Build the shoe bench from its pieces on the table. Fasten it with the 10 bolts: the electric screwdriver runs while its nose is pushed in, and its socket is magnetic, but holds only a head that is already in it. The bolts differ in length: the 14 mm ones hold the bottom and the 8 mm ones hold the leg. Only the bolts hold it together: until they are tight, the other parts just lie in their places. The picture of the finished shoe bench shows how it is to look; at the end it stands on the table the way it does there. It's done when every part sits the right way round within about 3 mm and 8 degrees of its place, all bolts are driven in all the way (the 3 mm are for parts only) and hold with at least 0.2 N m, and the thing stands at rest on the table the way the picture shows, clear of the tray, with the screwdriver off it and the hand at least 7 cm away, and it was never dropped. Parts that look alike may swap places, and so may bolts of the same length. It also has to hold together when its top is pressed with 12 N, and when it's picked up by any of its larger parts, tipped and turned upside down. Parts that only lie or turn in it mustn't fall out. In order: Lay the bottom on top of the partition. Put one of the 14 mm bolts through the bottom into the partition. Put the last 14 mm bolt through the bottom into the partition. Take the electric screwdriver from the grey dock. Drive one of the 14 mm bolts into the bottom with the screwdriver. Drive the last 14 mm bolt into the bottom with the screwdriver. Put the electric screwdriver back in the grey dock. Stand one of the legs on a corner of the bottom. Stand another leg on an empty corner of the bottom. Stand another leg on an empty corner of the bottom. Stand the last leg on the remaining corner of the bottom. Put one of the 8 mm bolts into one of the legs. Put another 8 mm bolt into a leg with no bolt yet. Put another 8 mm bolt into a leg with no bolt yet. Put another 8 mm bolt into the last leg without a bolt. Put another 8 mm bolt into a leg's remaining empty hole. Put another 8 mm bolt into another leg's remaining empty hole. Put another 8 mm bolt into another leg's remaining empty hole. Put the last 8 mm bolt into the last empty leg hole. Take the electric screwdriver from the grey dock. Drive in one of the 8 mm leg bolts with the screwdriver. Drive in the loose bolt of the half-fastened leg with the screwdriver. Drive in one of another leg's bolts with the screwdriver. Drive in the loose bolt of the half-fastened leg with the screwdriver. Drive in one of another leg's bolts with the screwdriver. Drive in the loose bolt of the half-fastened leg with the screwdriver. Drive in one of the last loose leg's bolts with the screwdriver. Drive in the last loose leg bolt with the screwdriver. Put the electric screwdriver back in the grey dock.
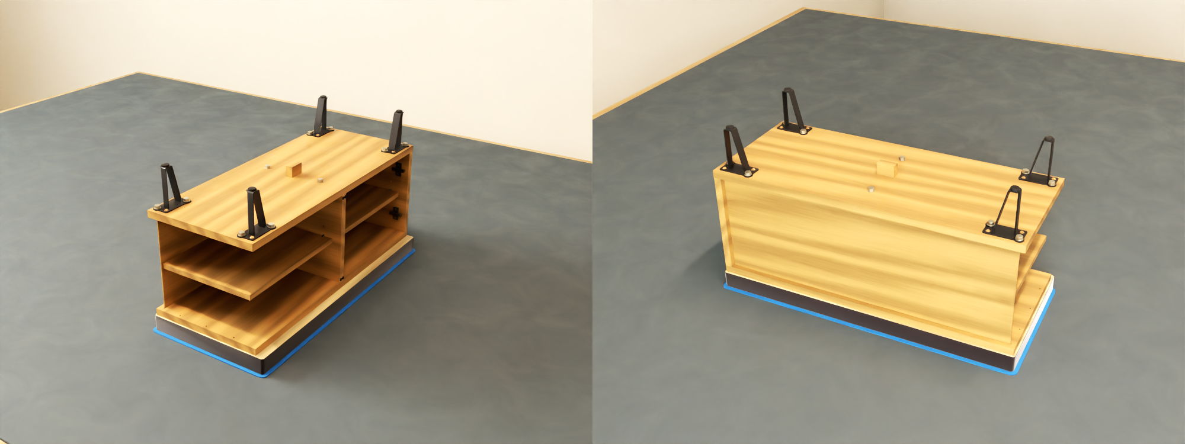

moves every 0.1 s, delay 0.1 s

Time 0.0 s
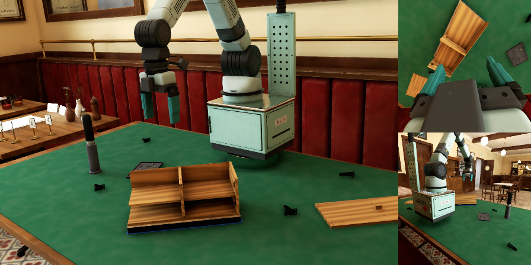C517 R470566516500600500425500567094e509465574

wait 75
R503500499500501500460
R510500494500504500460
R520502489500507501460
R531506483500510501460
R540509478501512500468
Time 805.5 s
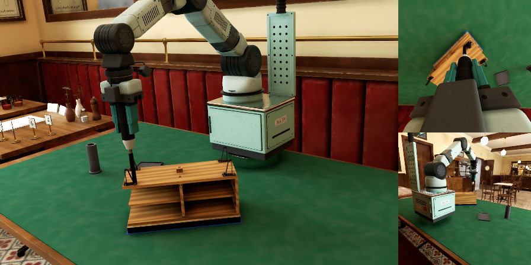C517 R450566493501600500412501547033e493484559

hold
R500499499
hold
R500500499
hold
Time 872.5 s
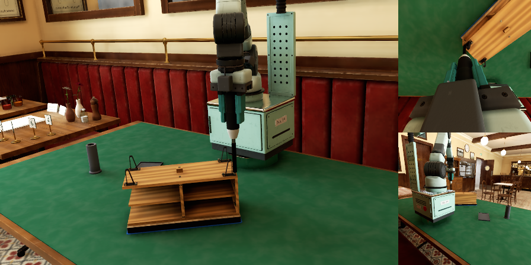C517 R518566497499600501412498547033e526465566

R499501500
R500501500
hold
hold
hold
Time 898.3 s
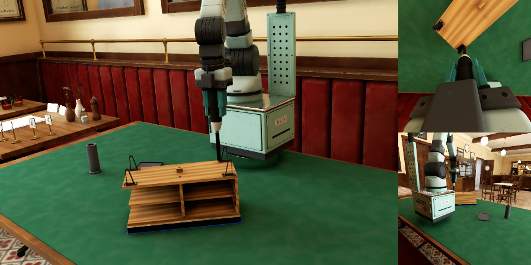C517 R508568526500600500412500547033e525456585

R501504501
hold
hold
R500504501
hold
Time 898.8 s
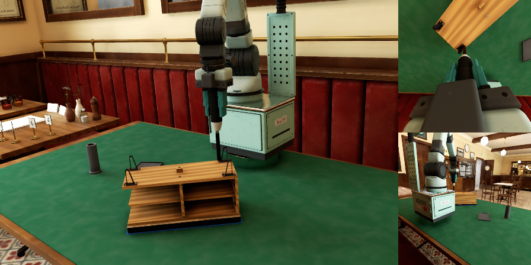C517 R508568526499600500412500547033e525456585

hold
R500504501
hold
hold
R501505501
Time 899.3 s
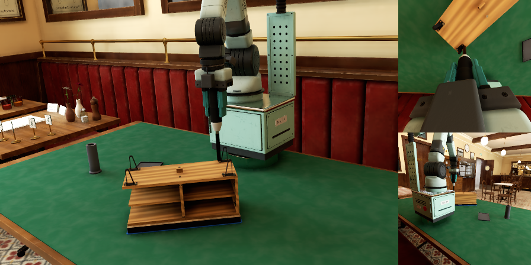C517 R508568526500600500412500547033e525456585

hold
R500504501
hold
hold
hold
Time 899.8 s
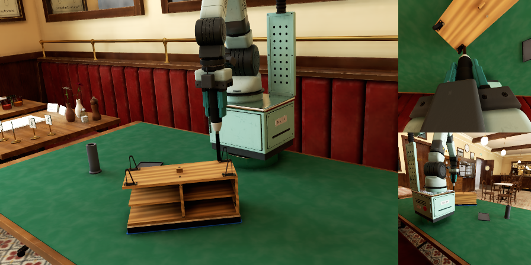C517 R508569526500600500412500547033e525456585

R501504501
hold
R500504501
hold
hold
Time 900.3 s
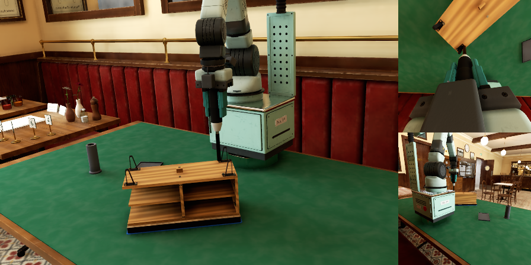C517 R508569526500600500412500547033e525456585

hold
hold
hold
hold
hold
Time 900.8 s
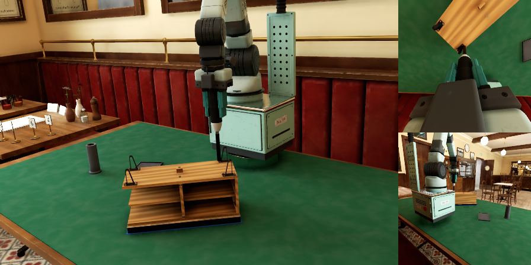C517 R508569526500600500412500547033e525456585

hold
hold
hold
hold
hold
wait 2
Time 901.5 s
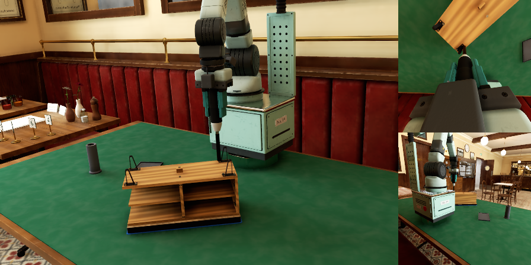C517 R508569526500600500412500547033e525456585

hold
hold
hold
hold
hold
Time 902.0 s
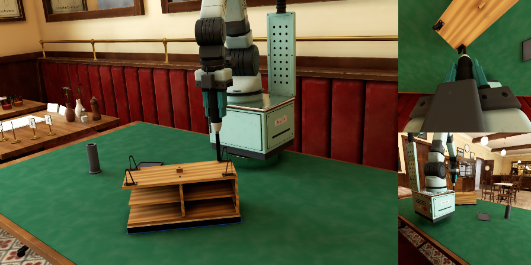C517 R508569526500600500412500547033e525456585

hold
hold
hold
hold
hold
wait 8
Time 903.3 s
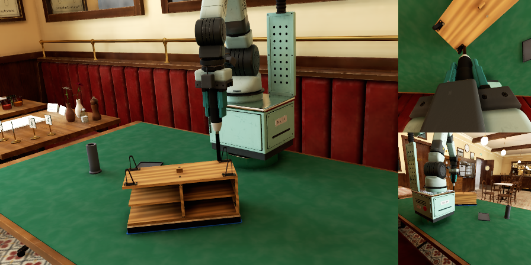C517 R508569526500600500412500547033e525456585

hold
hold
hold
hold
hold
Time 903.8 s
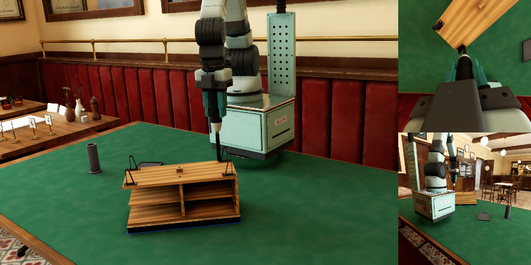C517 R508569526500600500412500547033e525456585

hold
hold
hold
hold
R500499501
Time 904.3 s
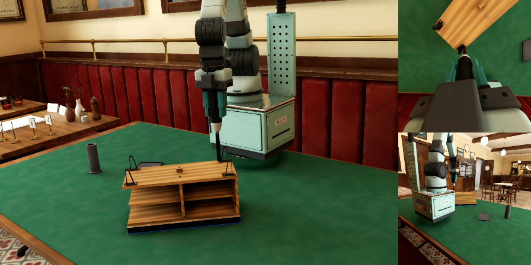C517 R508569526500600500412500547033e525456585

R500492501
R499481502
R498469502
R507467494
R520474485501500501500
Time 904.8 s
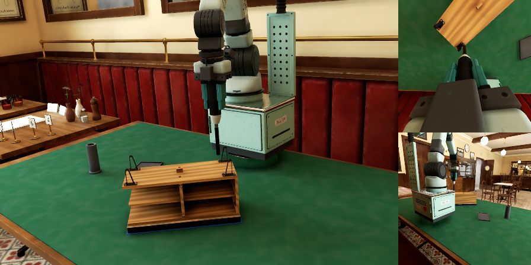C517 R508559526500600500412500547033e528454591

R523493483
R519513486501500501500
R510522493
R504521498
R500512500
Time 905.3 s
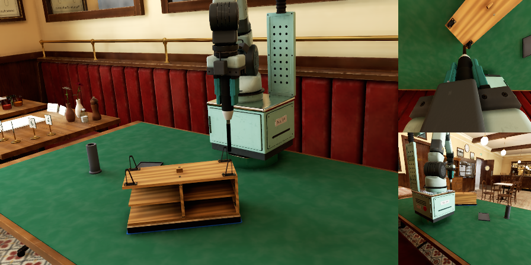C517 R517561520498600502412498547033e528456585

R500505500
hold
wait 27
R500499501
R499500503
R499501506
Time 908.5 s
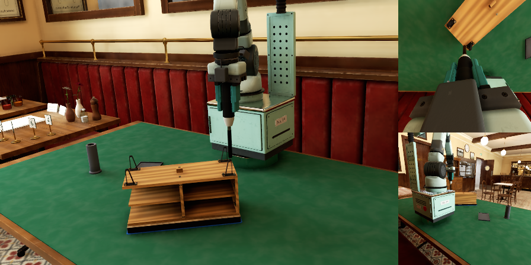C517 R517564521498600501412498547033e528456584

R499503506
R499504505
R499503503
R499502501
R499502500
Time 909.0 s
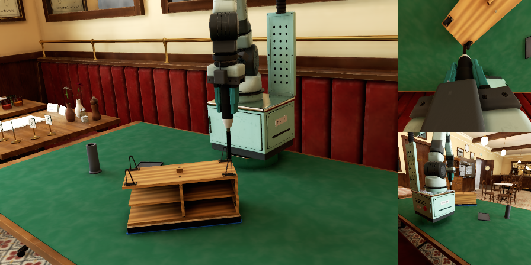C517 R516566523498600501412498547033e528456585

hold
R500501500
R500502500
hold
hold
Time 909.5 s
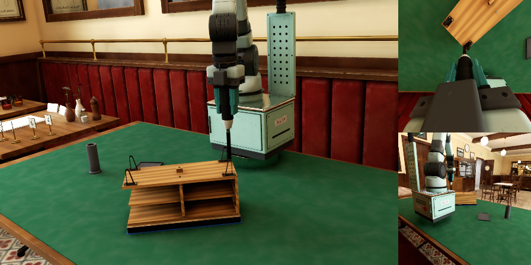C517 R516566523499600501412498547033e528456584

R500501501
hold
hold
hold
hold
